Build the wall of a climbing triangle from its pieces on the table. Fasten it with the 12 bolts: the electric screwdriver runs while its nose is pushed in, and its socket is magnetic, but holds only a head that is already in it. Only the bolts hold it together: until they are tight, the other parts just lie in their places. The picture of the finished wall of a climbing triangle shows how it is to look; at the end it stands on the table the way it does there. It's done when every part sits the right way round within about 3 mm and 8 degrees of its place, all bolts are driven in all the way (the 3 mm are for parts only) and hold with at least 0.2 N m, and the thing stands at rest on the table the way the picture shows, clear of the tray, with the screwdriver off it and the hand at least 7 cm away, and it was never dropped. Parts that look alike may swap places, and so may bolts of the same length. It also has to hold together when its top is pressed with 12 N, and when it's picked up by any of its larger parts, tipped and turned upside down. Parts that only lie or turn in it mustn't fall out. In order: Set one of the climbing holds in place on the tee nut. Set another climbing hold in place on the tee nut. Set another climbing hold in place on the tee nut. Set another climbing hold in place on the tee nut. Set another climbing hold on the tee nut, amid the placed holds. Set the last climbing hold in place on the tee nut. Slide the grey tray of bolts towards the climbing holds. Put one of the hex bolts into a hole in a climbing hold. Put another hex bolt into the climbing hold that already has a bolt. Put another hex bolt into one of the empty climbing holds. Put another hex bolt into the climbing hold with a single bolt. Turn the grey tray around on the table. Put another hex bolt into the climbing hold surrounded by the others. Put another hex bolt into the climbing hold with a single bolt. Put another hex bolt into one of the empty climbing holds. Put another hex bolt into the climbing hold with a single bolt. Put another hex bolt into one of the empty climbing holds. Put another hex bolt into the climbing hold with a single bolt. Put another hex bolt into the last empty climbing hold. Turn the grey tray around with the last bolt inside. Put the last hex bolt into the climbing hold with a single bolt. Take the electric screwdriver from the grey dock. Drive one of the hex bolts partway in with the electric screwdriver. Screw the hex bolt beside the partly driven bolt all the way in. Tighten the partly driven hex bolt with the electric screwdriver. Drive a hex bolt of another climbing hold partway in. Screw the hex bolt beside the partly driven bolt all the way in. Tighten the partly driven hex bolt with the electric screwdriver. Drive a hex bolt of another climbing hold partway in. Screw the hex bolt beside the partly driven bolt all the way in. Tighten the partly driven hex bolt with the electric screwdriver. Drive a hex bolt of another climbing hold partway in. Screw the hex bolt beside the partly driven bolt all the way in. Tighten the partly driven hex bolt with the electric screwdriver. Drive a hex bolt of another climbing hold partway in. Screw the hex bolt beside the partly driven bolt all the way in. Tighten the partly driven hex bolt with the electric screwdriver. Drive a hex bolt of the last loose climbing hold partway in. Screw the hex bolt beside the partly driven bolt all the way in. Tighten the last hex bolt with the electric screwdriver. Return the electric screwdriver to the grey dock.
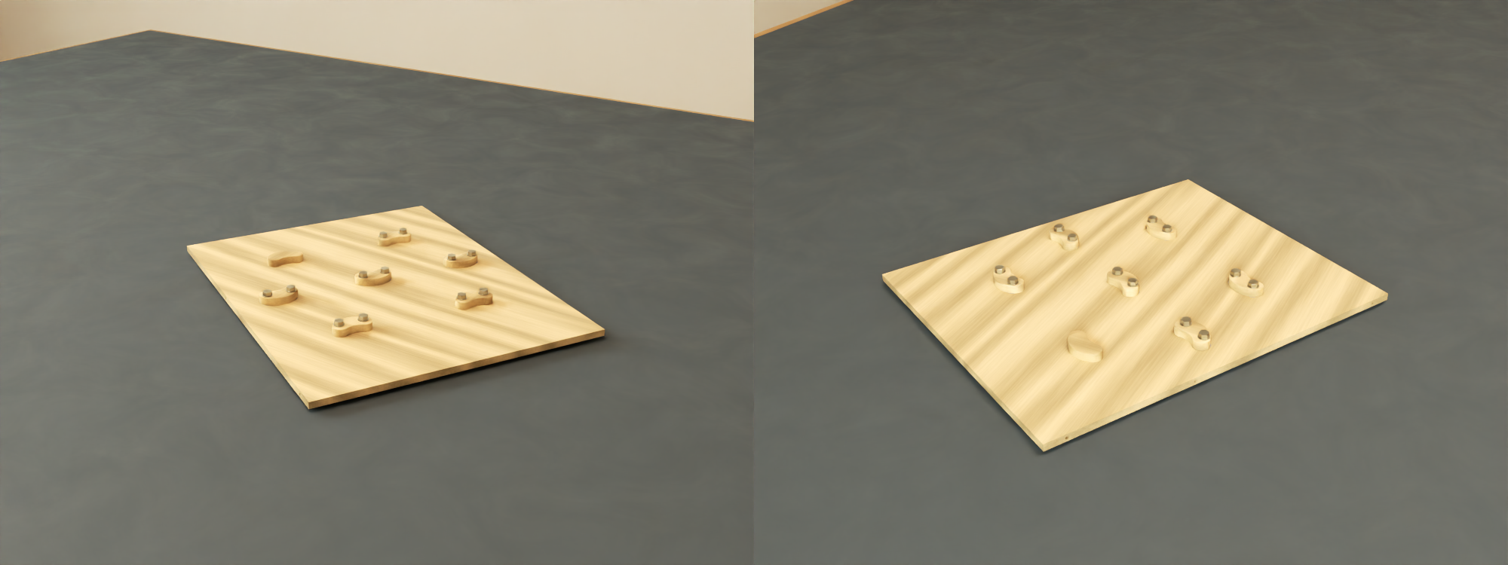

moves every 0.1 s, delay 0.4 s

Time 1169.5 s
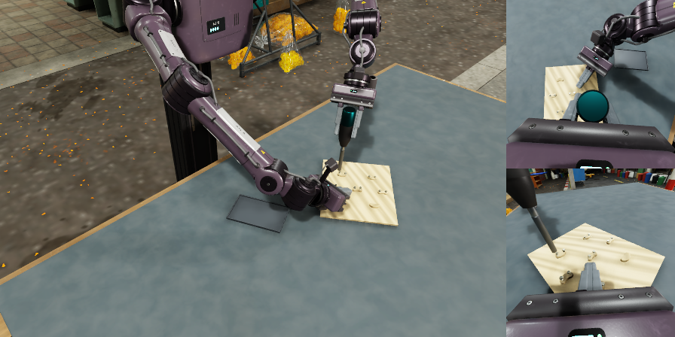C540 R564692453571547552559499419000e459615460 L559656470480582446406500535035e579578579

hold
hold
hold
hold
hold
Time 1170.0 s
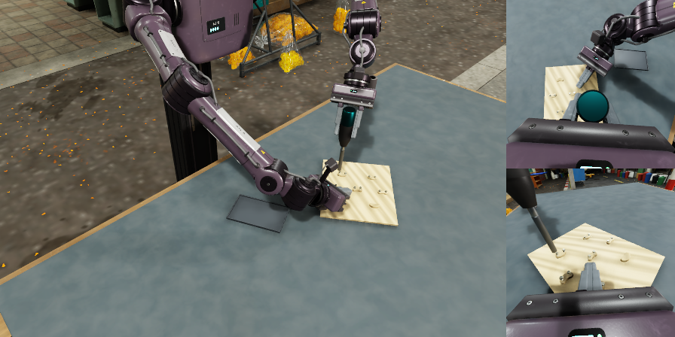C540 R564692453571547552559499419000e459615460 L559656470480582446406500535035e579578579

hold
hold
hold
hold
L500499501
L501501502
